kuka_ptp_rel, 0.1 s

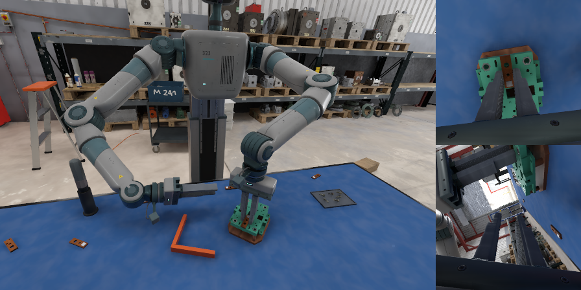R joints 43 48 -79 83 -14 53 -1, 535 -115 107, 0 100 -9, -50 -8 -86, 24. L joints 79 7 -106 73 -96 71 24, 640 -22 59, 0 0 -100, -69 -72 0, 16. Torso joints 771. Base. Camera 1069 -253 551, -87 24 -44, 25 97 4

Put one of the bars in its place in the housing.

L: PTP_REL {A1 -0.01, A2 -0.03, A3 0.01, A4 -0.12, A5 0.03, A6 0.01, A7 -0.09}
L: GRIP(8.9)
